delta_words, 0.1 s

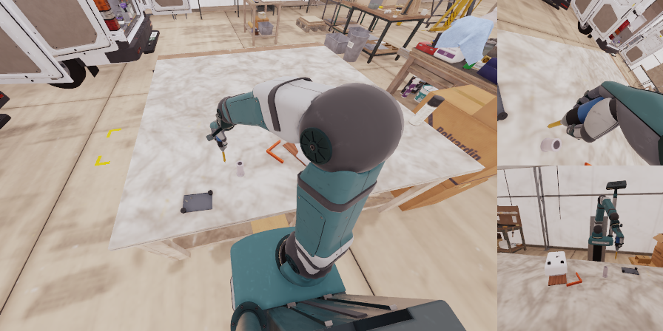R -112 506 496, 9 100 -2, -58 7 81, 27, tips 15 25 125, 24 69 125, 7 67 126. Base. Camera 800, 0 80 59, 100 0 0

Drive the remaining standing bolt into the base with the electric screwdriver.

R right 43 up 20 away 25 cw 6 close 15t504530490i498484495m500487495 B500500500
